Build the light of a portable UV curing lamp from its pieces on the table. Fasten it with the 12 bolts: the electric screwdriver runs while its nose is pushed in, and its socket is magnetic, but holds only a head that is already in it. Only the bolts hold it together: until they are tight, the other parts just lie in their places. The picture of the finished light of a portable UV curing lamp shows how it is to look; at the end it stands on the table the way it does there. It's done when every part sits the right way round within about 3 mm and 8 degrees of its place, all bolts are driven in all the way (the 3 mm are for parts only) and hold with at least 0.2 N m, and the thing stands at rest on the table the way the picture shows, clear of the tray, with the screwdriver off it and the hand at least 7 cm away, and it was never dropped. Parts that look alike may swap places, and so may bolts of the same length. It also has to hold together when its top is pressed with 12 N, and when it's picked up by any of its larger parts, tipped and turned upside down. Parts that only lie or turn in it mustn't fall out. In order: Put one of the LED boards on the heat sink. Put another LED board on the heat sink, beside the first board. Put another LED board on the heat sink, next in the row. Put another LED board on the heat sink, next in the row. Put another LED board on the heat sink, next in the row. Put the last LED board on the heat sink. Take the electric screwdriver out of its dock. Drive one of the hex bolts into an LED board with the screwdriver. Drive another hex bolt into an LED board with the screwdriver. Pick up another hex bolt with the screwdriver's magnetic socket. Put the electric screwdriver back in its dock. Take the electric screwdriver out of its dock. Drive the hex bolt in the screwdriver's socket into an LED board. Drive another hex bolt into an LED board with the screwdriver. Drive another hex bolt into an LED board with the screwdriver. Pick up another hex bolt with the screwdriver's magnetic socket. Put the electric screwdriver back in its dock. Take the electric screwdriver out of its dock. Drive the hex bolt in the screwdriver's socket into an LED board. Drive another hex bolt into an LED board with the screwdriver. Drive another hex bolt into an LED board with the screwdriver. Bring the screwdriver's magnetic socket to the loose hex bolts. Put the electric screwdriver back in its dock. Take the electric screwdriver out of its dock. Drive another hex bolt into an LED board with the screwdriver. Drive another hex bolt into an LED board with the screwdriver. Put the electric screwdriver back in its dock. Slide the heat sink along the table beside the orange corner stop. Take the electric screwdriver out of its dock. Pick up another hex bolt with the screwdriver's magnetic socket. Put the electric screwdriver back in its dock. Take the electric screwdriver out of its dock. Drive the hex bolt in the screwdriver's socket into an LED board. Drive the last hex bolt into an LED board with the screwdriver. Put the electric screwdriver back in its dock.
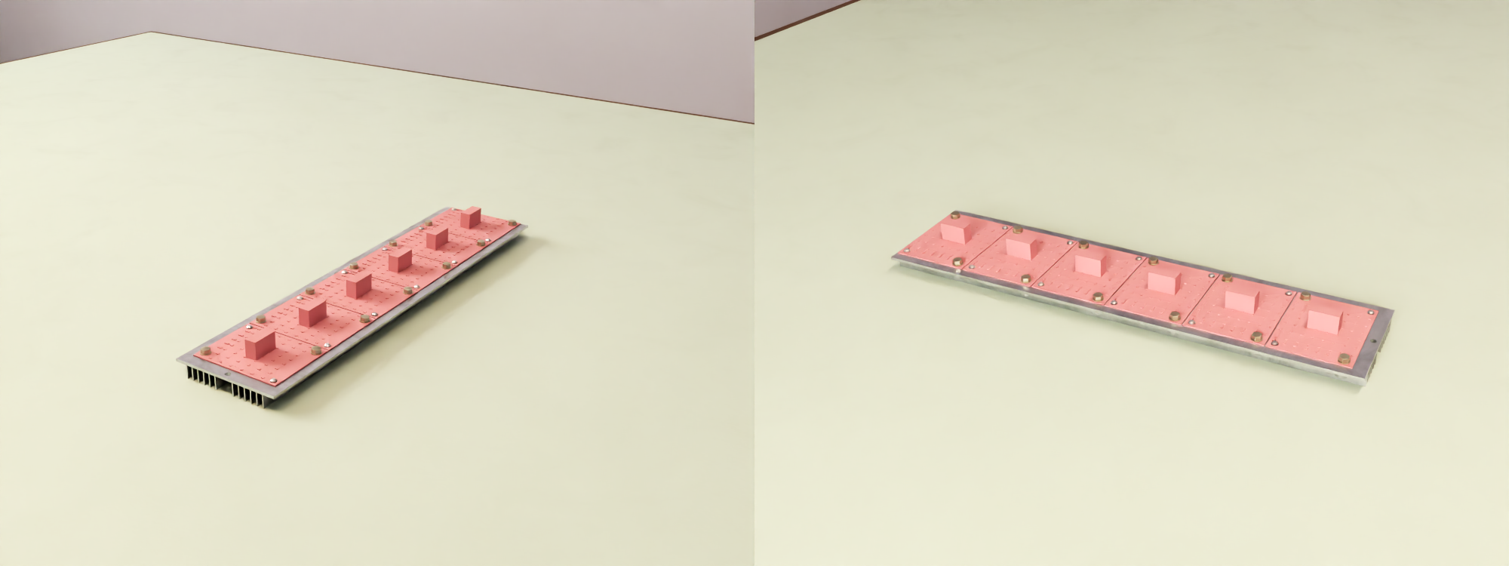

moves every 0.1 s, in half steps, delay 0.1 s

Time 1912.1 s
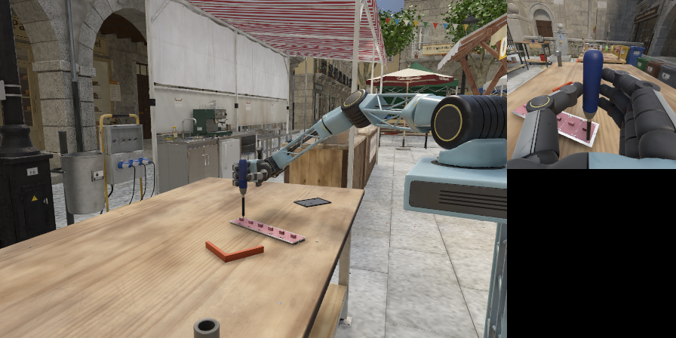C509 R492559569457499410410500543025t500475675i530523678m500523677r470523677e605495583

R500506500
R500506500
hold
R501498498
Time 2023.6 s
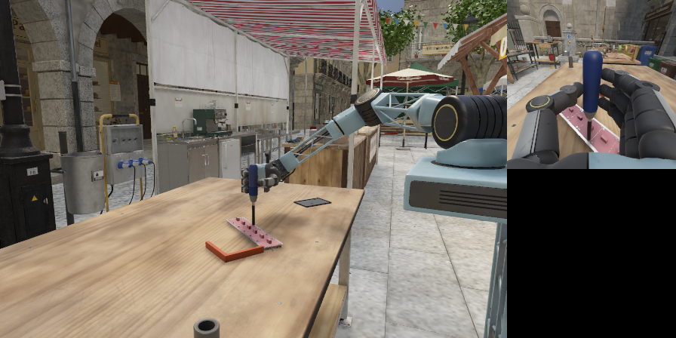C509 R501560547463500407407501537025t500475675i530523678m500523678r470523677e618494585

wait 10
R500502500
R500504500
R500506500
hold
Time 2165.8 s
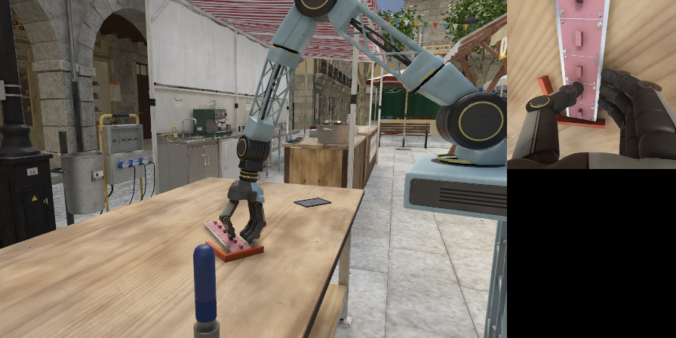C509 R489595511484599493590517540028t500473676i530525678m500525678r470524678e544423489

R497480508
R498468506
R499456502
R499448497t500501499
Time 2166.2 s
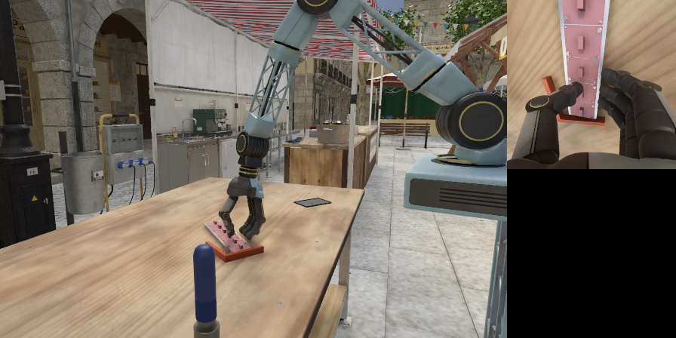C509 R489591513484599493590517540029t500473676i530525678m500525678r470524678e546421488

R500450500
R501466498
R500482500
hold
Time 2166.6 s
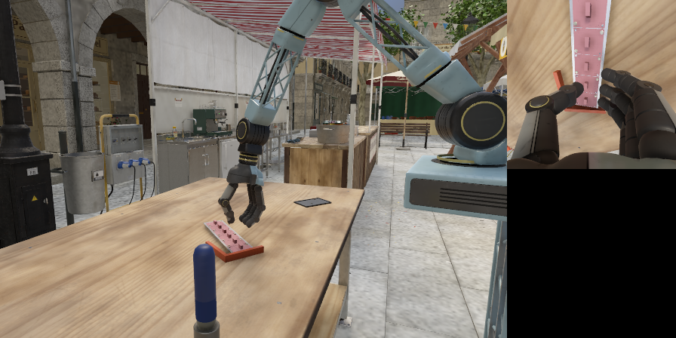C509 R489581512484599493590517540028t500474675i530525678m500525678r470524678e550415483

R500498500
hold
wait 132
R501498498
R499494494500498500500t500496500i500503500m500503500r500504500
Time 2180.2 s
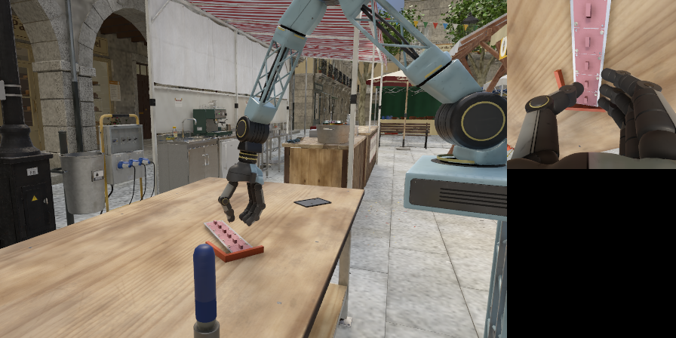C509 R489580512484599493590517540028t500474675i530525678m500525678r470524678e550414482

R493486486502490501500t500494500i500505500m500505500r500505500
R486480474503482502500t500497500i500503500m500503500r500503500
R478478457504470501500t500495500i500504500m500504500r500504500
R474480445506458502500t500497500
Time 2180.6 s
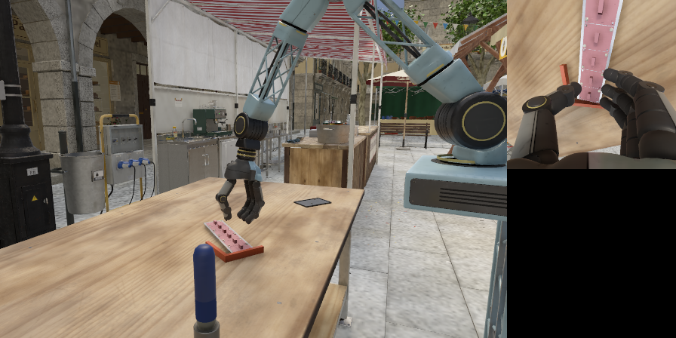C509 R487577508484599493586517549035t500470675i530528678m500528678r470528678e552413480

R475488443508450503500t500494500i500506500m500506500r500506500
R481492449508446505500t500492500i500508500m500508500r500508500
R485492450507446507500t500490500i500509500m500510500r500510500
R488492449506446506500m500507500r500507500
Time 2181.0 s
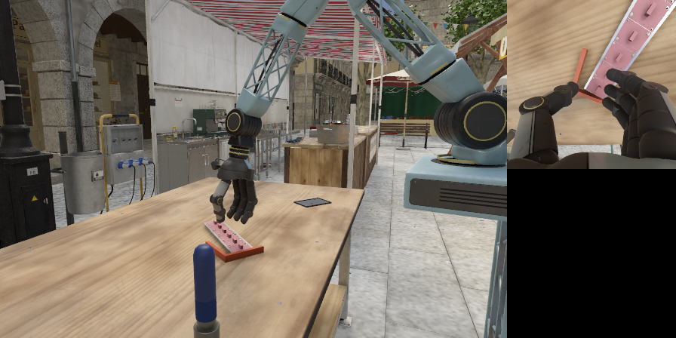C509 R482575496484599493561515578049t500463676i530535678m500535678r470535678e553411475

R490494450506446506500i500504500
R489496452504446508500
R489498455503446509500
R488496456502444508500
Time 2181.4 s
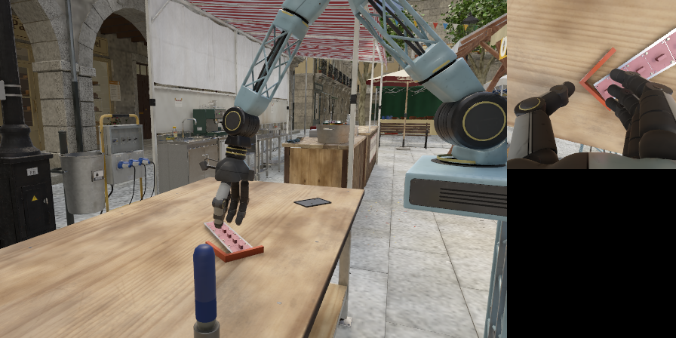C509 R479573485482598491524513596060t500457675i530540678m500540678r470540678e554410476

R486494452502444508500
R484494451501446510500
R486494455499446509500
R485494457499446509500
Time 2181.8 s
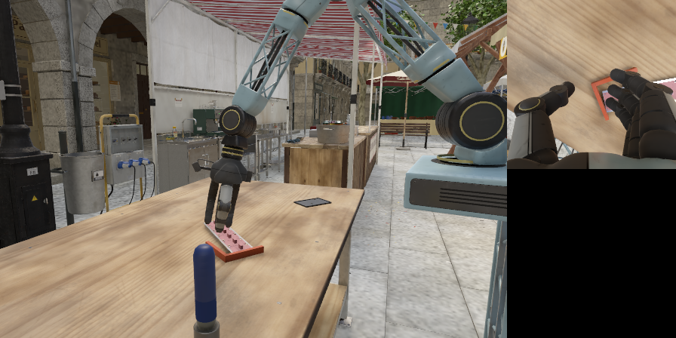C509 R476572475481597485482512598060t500457675i530540678m500540678r470540678e555410481

R485494454496446509500
R486494452495446508500
R486494452495446508500
R486494452495446508500
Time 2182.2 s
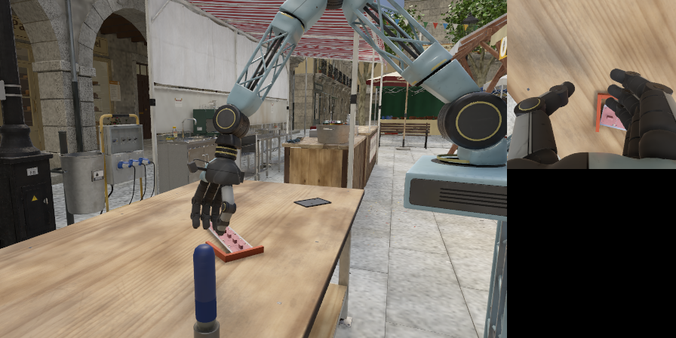C509 R473571465483596476443511582060t500457675i530540678m500540678r470540678e554412489

R487496453495446508500e487528549
R486498455492446509500
R489500452490448508500
R489498445485450509500
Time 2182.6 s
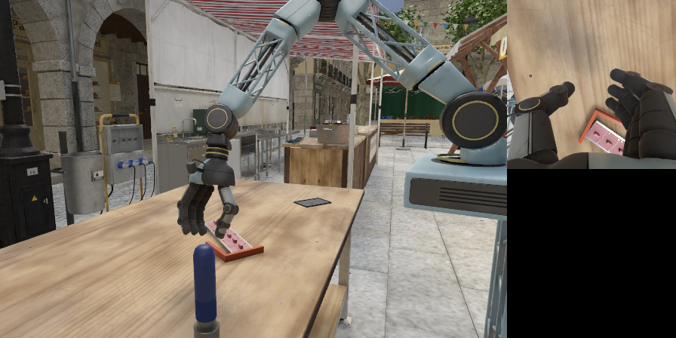C509 R470570454489593466415509552060t500457675i530540678m500540678r470540678e552418497

R491494437476456511500
R495494435469462511500
R499492425461466512500
R502492417453470510500e481596588
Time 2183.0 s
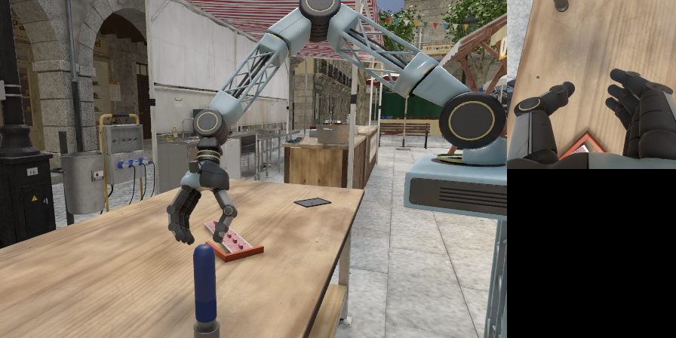C509 R469569440496585448402508520060t500457675i530540678m500540678r470540678e548429510

R503494418450472508500e473598563
R503496418449472505500e463596538
R504494417448472502500e452594514
R504494417449472498500e444592490
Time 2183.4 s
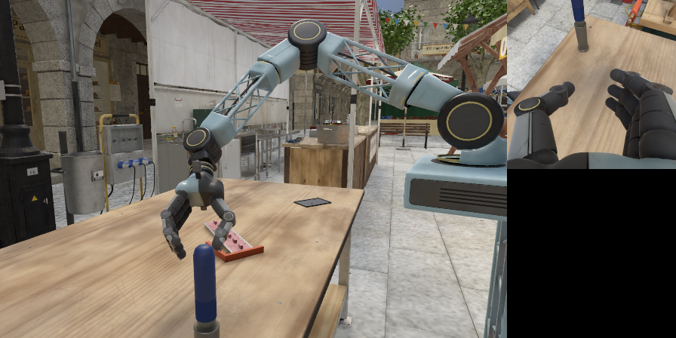C509 R470567421507563422400505496060t500457675i530540678m500540678r470540678e542448522

R502494417450472496500e438592464
R498494415451472491500e431594441
R498494415452470490500e430598425
R500496416454472489500e436602419
